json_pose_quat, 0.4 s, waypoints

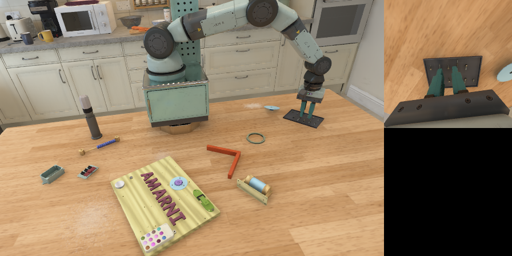R 118 553 38, 0 0 -100, -68 -73 0, 22. Camera 945 -31 575, -84 8 -54, 13 99 -7
{"arm": {"position": [0.118, 0.553, 0.038], "rotation": [0.000, 0.931, -0.364, -0.001], "gripper": 0.022}}

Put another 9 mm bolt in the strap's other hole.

{"arm": {"position": [0.117, 0.551, 0.015], "rotation": [0.000, 0.924, -0.382, -0.001], "gripper": 0.011}}
